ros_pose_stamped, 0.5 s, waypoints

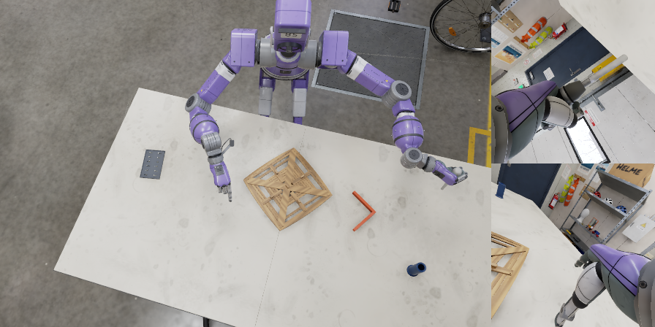R 640 -220 163, 24 9 -97, 91 33 25, 69, tips 15 -12 123, 15 101 125, 6 44 74, -10 40 66. L 538 725 262, -32 95 0, -95 -32 0, 0, tips 35 -62 104, 20 -36 69, 6 -35 69, -9 -32 64. Base. Camera 1179 -46 1689, -40 -6 -92, -8 100 -3
right_pose: {position: {x: 0.6398, y: -0.2201, z: 0.1629}, orientation: {x: 0.570, y: 0.812, z: 0.106, w: 0.073}}
right_gripper: {position: 0.0695}
right_thumb: {thumb_x: 0.0147, thumb_y: -0.0121, thumb_z: 0.1230}
right_index: {index_x: 0.0152, index_y: 0.1009, index_z: 0.1252}
right_middle: {middle_x: 0.0063, middle_y: 0.0438, middle_z: 0.0743}
right_ring: {ring_x: -0.0100, ring_y: 0.0403, ring_z: 0.0657}
left_pose: {position: {x: 0.5378, y: 0.7248, z: 0.2616}, orientation: {x: -0.576, y: 0.410, z: 0.575, w: 0.412}}
left_gripper: {position: 0.0000}
left_thumb: {thumb_x: 0.0350, thumb_y: -0.0616, thumb_z: 0.1038}
left_index: {index_x: 0.0197, index_y: -0.0356, index_z: 0.0690}
left_middle: {middle_x: 0.0058, middle_y: -0.0349, middle_z: 0.0690}
left_ring: {ring_x: -0.0094, ring_y: -0.0323, ring_z: 0.0639}
base: {forward: 0.0000, left: 0.0000, turn_left: 0.000}

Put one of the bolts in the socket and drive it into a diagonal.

right_pose: {position: {x: 0.6401, y: -0.2198, z: 0.1628}, orientation: {x: 0.570, y: 0.812, z: 0.106, w: 0.073}}
right_gripper: {position: 0.0694}
right_thumb: {thumb_x: 0.0148, thumb_y: -0.0122, thumb_z: 0.1232}
right_index: {index_x: 0.0152, index_y: 0.1045, index_z: 0.1239}
right_middle: {middle_x: 0.0060, middle_y: 0.0432, middle_z: 0.0738}
left_pose: {position: {x: 0.5381, y: 0.7252, z: 0.2615}, orientation: {x: -0.577, y: 0.411, z: 0.574, w: 0.411}}
left_thumb: {thumb_x: 0.0340, thumb_y: -0.0643, thumb_z: 0.1023}
left_index: {index_x: 0.0211, index_y: -0.0468, index_z: 0.0582}
left_middle: {middle_x: 0.0048, middle_y: -0.0439, middle_z: 0.0600}
left_ring: {ring_x: -0.0094, ring_y: -0.0403, ring_z: 0.0508}
base: {forward: 0.0050, left: -0.0412, turn_left: 0.068}
